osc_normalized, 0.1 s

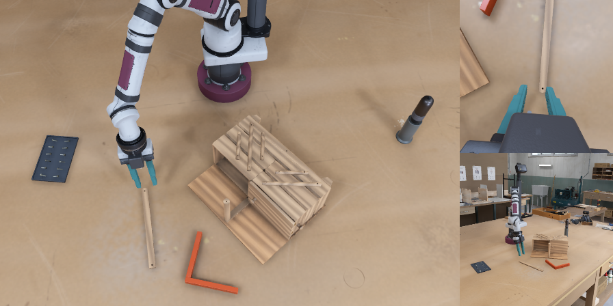R 359 -251 67, 24 3 -97, 5 -100 -2, 31. Camera 879 -82 1090, -49 5 -87, 13 99 -1

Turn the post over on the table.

[0.001, -0.014, -0.073, -0.002, -0.017, 0.008, 0.23]
